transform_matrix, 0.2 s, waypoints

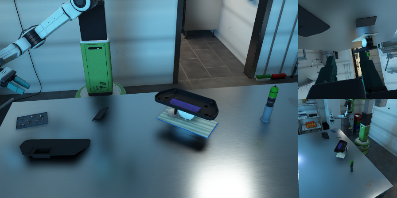R 594 -301 193, 24 81 -53, -96 28 0, 40. Base. Camera 1739 128 844, -83 11 -55, 13 99 0
matrix: -0.149 -0.959 0.242 0.594 -0.509 0.284 0.813 -0.301 -0.848 -0.002 -0.530 0.193; gripper: 0.040
base: 0.000 0.000 0.000

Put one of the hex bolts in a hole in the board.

matrix: -0.148 -0.959 0.241 0.594 -0.513 0.283 0.811 -0.302 -0.846 -0.004 -0.533 0.193
base: 0.000 -0.019 0.001
